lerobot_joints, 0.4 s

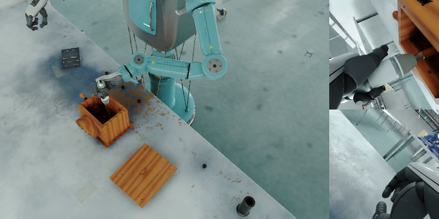R joints 37 55 -31 120 40 -68 35, 515 -269 240, 18 4 -98, 97 18 18, 3, tips 18 34 107, 18 60 108, 6 43 74. L joints 30 50 -50 118 -18 -46 -1, 551 244 211, 82 45 -36, -50 86 -6, 0, tips 64 -96 78, 21 -30 75, 4 -29 62. Torso joints 344. Base. Camera 800 882 1042, -40 -43 -80, -74 67 1
{"right_j1.pos": 36.7, "right_j2.pos": 54.8, "right_j3.pos": -31.1, "right_j4.pos": 119.6, "right_j5.pos": 39.9, "right_j6.pos": -68.5, "right_j7.pos": 34.5, "right_grip.pos": 3, "right_thumb_x.pos": 17.8, "right_thumb_y.pos": 34.0, "right_thumb_z.pos": 106.6, "right_index_x.pos": 18.4, "right_index_y.pos": 60.4, "right_index_z.pos": 107.9, "right_middle_x.pos": 6.1, "right_middle_y.pos": 43.5, "right_middle_z.pos": 74.4, "left_j1.pos": 29.9, "left_j2.pos": 50.4, "left_j3.pos": -50.4, "left_j4.pos": 118.1, "left_j5.pos": -18.0, "left_j6.pos": -45.8, "left_j7.pos": -1.0, "left_grip.pos": 0, "left_thumb_x.pos": 64.4, "left_thumb_y.pos": -96.2, "left_thumb_z.pos": 78.2, "left_index_x.pos": 20.6, "left_index_y.pos": -29.8, "left_index_z.pos": 74.6, "left_middle_x.pos": 4.4, "left_middle_y.pos": -29.0, "left_middle_z.pos": 61.7, "t1.pos": 344.2, "forward.pos": 0.0, "left.pos": 0.0, "turn_left.pos": 0.0}

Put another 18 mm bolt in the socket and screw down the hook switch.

{"right_j1.pos": 36.7, "right_j2.pos": 54.8, "right_j3.pos": -31.1, "right_j4.pos": 119.7, "right_j5.pos": 40.0, "right_j6.pos": -68.5, "right_j7.pos": 34.5, "right_grip.pos": 3, "right_thumb_x.pos": 17.5, "right_thumb_y.pos": 34.3, "right_thumb_z.pos": 106.6, "right_index_x.pos": 18.1, "right_index_y.pos": 60.0, "right_index_z.pos": 107.7, "right_middle_x.pos": 6.0, "right_middle_y.pos": 43.5, "right_middle_z.pos": 74.5, "left_j1.pos": 29.1, "left_j2.pos": 49.9, "left_j3.pos": -50.3, "left_j4.pos": 117.1, "left_j5.pos": -19.0, "left_j6.pos": -45.0, "left_j7.pos": -0.4, "left_grip.pos": 0, "left_thumb_x.pos": 64.2, "left_thumb_y.pos": -95.5, "left_thumb_z.pos": 79.4, "left_index_x.pos": 21.8, "left_index_y.pos": -30.6, "left_index_z.pos": 66.8, "left_middle_x.pos": 4.8, "left_middle_y.pos": -34.3, "left_middle_z.pos": 58.0, "t1.pos": 344.2, "forward.pos": 0.0, "left.pos": 0.0, "turn_left.pos": 0.0}
